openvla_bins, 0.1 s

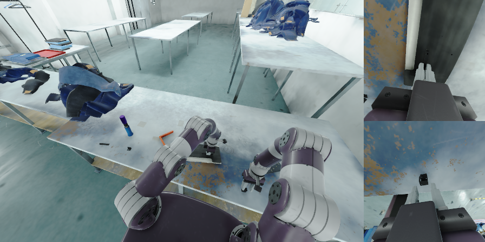R 378 387 702, -6 85 52, 98 15 -13, 34. L 193 230 882, 0 70 71, 9 -71 70, 6. Base. Camera 835, 0 -70 -71

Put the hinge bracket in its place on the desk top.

128 128 128 128 128 128 92 128 128 128 128 128 128 0 128 128 128
